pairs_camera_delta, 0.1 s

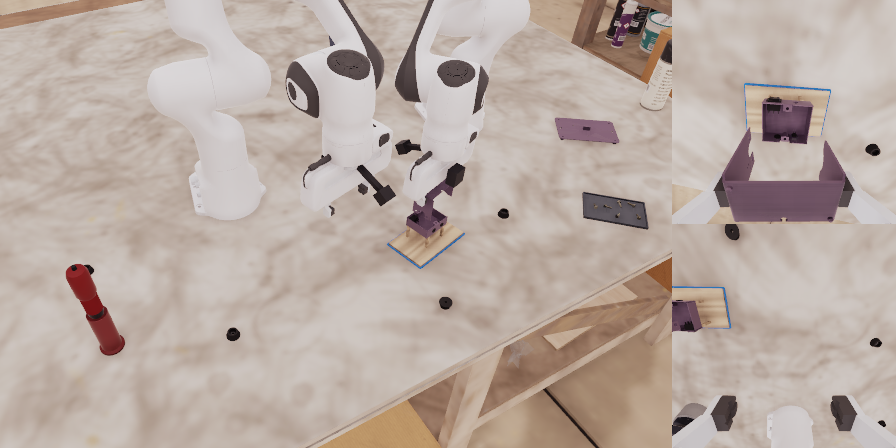R 20 -49 1057, 0 72 70, -72 48 -49, 79. L 213 -74 1204, -2 72 70, 68 -50 53, 75. Camera 1705, 0 -72 -70

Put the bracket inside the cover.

R: position x=+0 y=+0 z=+0 | L: position x=+1 y=+7 z=+10 rotation rx=+0.3 ry=+3.3 rz=+2.0 grip=-9
